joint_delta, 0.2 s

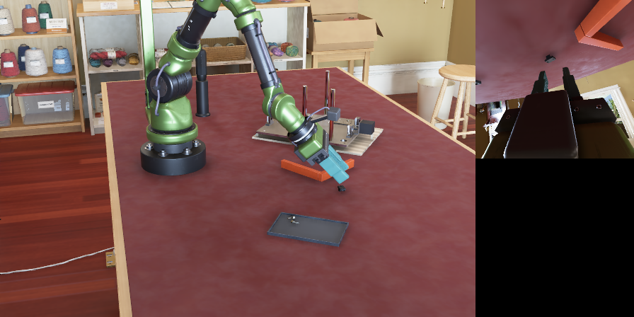R joints 46 27 -3 128 105 32 40, 356 -269 49, 66 -14 -74, 35 93 14, 32. Camera -162 -1522 617, 20 91 -37, 98 -22 -1

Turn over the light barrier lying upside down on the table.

R558532488520435663291500
